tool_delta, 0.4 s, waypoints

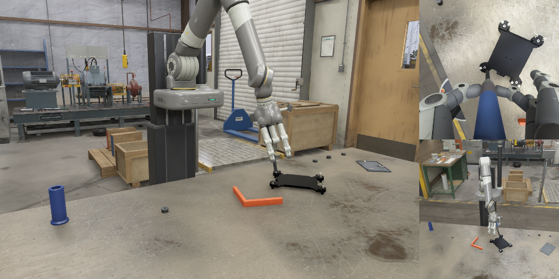R 248 291 1158, 23 97 11, 9 9 -99, 22, tips 0 -26 157, 30 95 177, 0 20 159, -30 95 176. Base. Camera 426, 0 22 98, 100 0 0

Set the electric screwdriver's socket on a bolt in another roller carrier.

R504497498498494500485t500515493i500500500m500475486r500500500 B500500500
